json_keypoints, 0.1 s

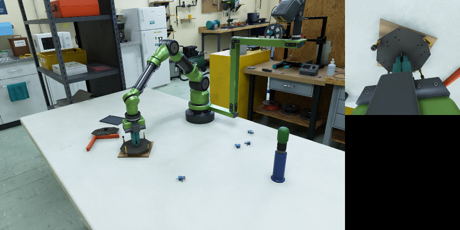R 461 38 39, -3 -10 -99, 96 -29 0, 6. Camera 946 965 590, -56 -73 -38, -77 63 -6
{"arm": {"points": [464.3, 50.7, 157.9, 448.1, 42.1, 38.6, 473.2, 34.6, 38.6]}}

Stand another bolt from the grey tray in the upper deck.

{"arm": {"points": [471.4, 80.4, 158.4, 450.1, 43.7, 45.5, 472.5, 37.3, 45.8]}}
